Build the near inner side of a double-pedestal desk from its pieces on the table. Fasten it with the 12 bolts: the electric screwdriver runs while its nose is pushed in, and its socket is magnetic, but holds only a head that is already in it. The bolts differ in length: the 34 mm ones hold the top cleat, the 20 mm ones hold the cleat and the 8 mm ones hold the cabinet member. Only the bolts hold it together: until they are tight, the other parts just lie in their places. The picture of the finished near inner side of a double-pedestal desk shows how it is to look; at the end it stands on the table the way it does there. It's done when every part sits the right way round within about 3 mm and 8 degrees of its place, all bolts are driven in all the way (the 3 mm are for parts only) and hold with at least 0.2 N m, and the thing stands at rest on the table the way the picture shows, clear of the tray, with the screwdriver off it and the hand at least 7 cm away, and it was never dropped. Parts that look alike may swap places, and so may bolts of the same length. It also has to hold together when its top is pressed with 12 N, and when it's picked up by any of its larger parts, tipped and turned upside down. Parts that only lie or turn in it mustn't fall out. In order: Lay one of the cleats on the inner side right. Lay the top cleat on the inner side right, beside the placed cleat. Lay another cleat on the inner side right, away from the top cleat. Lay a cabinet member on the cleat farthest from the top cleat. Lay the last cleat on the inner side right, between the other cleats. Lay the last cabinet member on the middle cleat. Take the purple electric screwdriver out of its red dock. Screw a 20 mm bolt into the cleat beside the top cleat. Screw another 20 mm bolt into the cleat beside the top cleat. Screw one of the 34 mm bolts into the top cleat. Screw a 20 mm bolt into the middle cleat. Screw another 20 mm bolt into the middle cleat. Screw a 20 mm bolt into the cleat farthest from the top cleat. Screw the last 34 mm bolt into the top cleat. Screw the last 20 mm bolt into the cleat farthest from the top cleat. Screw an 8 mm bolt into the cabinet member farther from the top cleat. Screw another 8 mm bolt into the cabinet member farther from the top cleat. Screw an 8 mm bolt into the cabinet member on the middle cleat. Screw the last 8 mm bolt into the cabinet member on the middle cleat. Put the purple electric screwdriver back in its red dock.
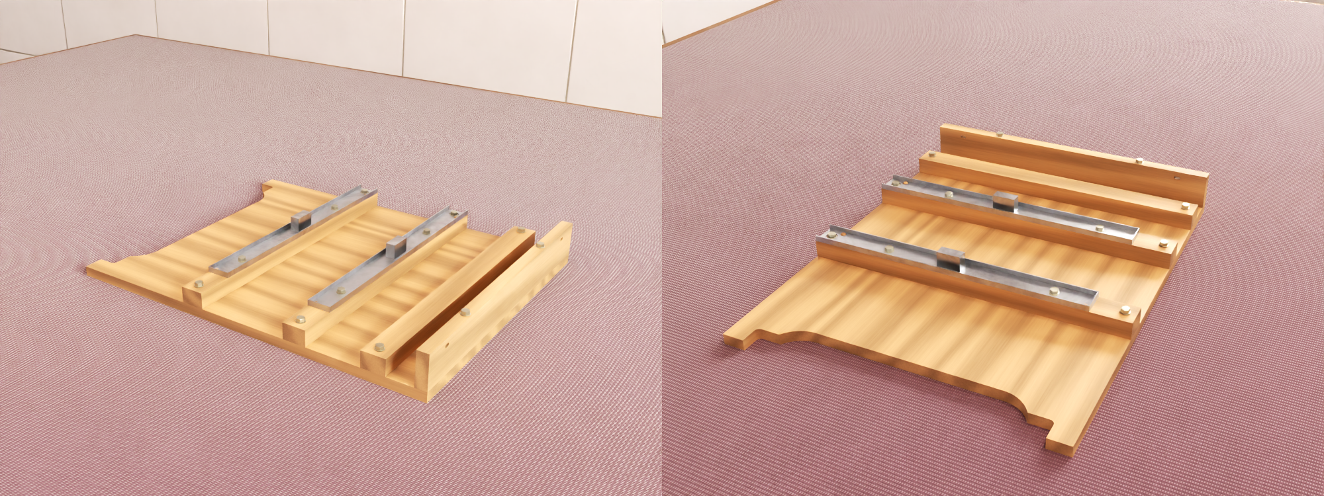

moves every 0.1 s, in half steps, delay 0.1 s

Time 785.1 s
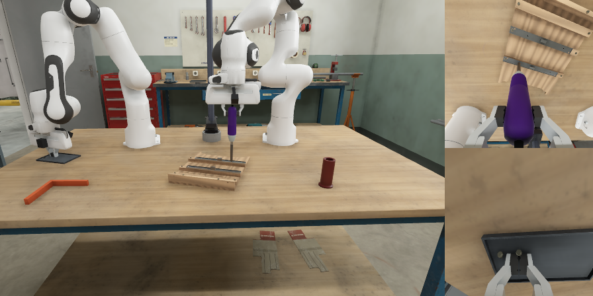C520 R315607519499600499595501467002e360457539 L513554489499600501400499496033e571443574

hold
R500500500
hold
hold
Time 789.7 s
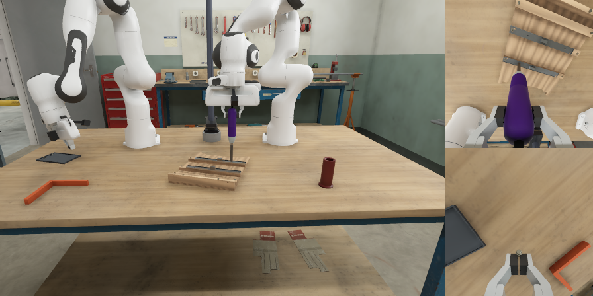C520 R358588491528596500573479435002e388445544 L513556488499600501400499497033e570443572

R603488461507516483500 L501508502
R603490461507516483500
R603490461506516485500
R602490463507514485500 L500508500
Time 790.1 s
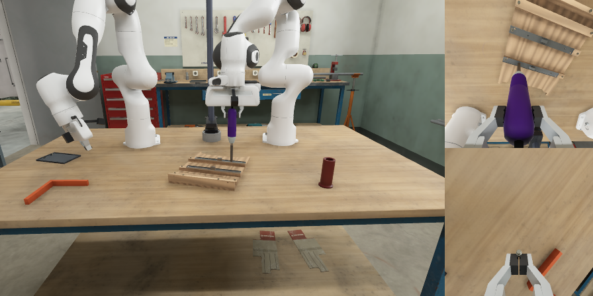C520 R377586484538593501563475426002e392445543 L513556489499600501400499497033e570443572

R602490465507514485500
R604494471507514483500 L503508501
R606498476509516482500 L503508501
R607500478509516484500
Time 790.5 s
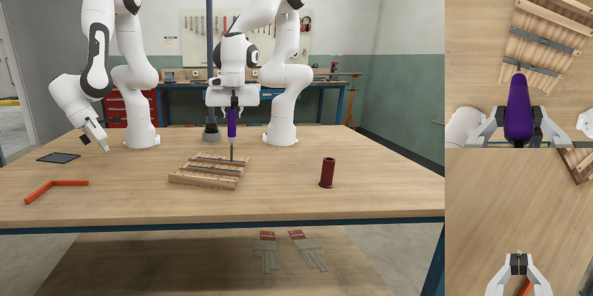C520 R401584476548588501550473418002e397445541 L513556488499600501400499497033e570443572

R607500478509514484500
R607498480509514484500 L501508502
R607498480511516483500
R607496480513516483500 L501508502
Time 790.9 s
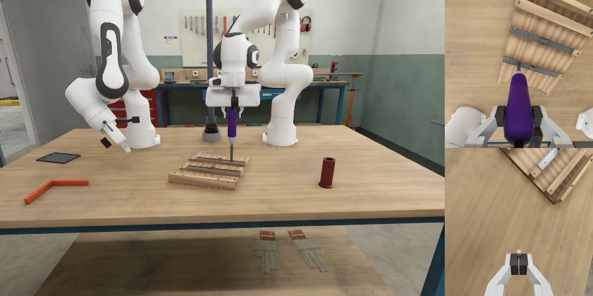C520 R420584473557582502539475411002e399446537 L513556488499600501400499497033e570443572

R609498484513516483500 L501508502
R609496486513516481500
R609498492514516480500
R609500497518516479500e504518461
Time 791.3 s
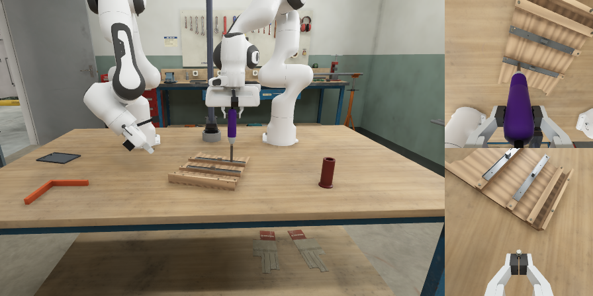C520 R443583469566575502526480405002e402448532 L513557489499600501400499497033e570443572

R610502500518518479500
R604502502520518478500
R594498504518516479500
R578496501517512482500
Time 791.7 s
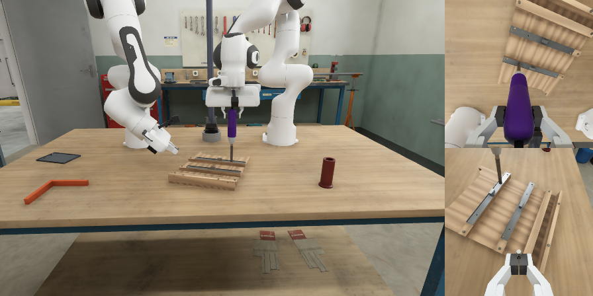C520 R465584469576565503511491401002e404452524 L513557489499600501400499496033e570443572

R557494500513508487500
R534498499508506491500
R515498499
R504500501
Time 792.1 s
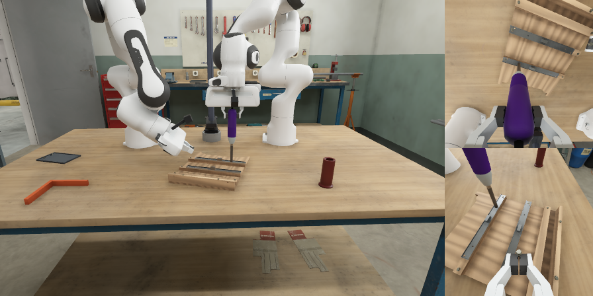C520 R477583469582557503504499400002e405455519 L513557489499600501400499497033e570443572

R500500500502500499500
hold
hold
hold
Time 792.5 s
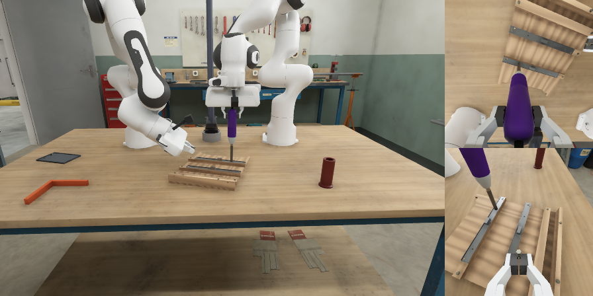C520 R478583469583556503503500400002e405455519 L513557489499600501400499497033e570443572

hold
hold
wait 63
L501506502
L501504502
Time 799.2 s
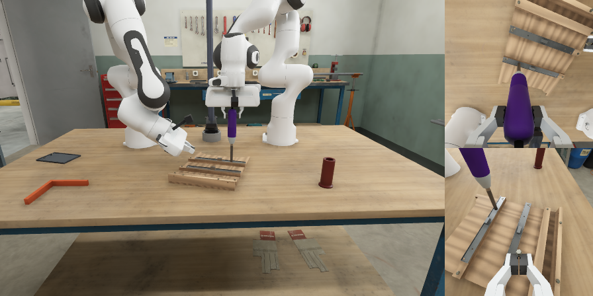C520 R478583469583556503503500400002e405455519 L513556489499600501400499497033e570443572

L501500502
L504498499501500502500
L511498494503500508500
L520502489505500513500
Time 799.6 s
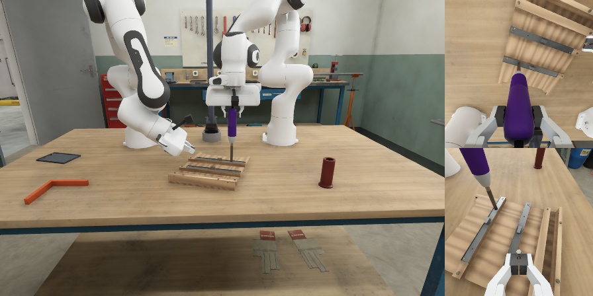C520 R478583469583556503503500400002e405455519 L514556488497600502400497497033e571443572

L528504484508500518500
L536506481512498523500
L540510480513498527500
L542512479513498527500
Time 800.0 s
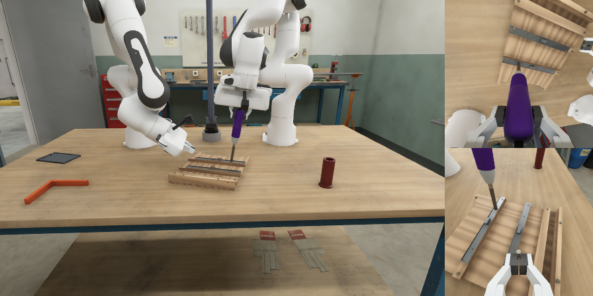C520 R478583469583556503503500400002e405455519 L520556485483598509401484496033e572443571

L542516479515500526500
L542518479515500526500
L538518481513498525500
L533516485512498521500
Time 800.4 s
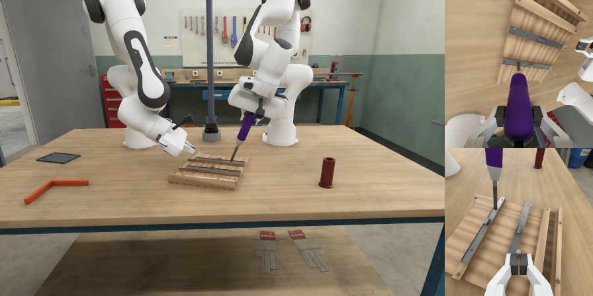C520 R478583469583556503503500400002e405455519 L529559480464591519407464494033e575443564

L527504487509500514500
L519490487505500509500
L504474486501498504500
L487462487496498501500
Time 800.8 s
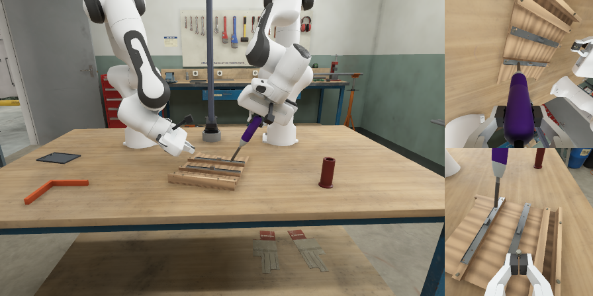C520 R478583469583556503503500400002e405455519 L534559477455586523411456491033e576443559

L464452487491498499500
L444446485487498498500
L428444487484498497500
L422444489483498499500
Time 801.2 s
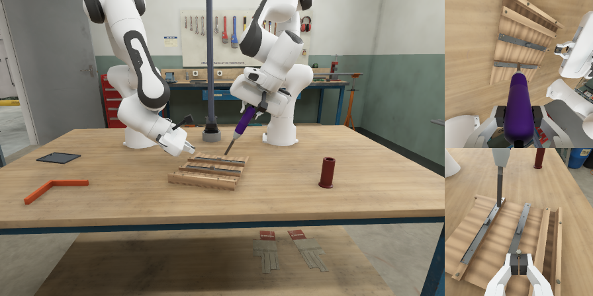C520 R478583469583556503503500400002e405455519 L525550475456588517410457493033e576442564

L420442489483496499500
L424444488483496499500
L430450488485498499500
L441458488487498500500
